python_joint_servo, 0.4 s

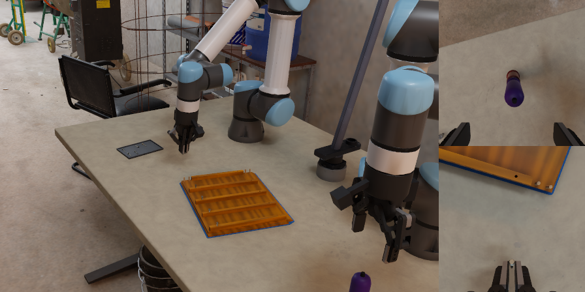R joints 4 -2 134 131 97 93, 427 -288 850, 0 -13 -99, 100 1 0, 6. L joints -34 0 97 98 90 -49, 543 581 1056, 0 0 -100, -26 -97 0, 85. Camera 1157 989 1547, -51 -75 -43, -83 55 4
right.servo_j([0.074, -0.042, 2.333, 2.288, 1.699, 1.630])
right.gripper.move(0.006)
left.servo_j([-0.588, 0.003, 1.701, 1.706, 1.572, -0.849])
left.gripper.move(0.085)

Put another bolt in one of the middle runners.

right.servo_j([0.151, -0.089, 2.366, 2.311, 1.440, 1.786])
right.gripper.move(0.000)
left.servo_j([-0.587, 0.005, 1.697, 1.701, 1.573, -0.848])
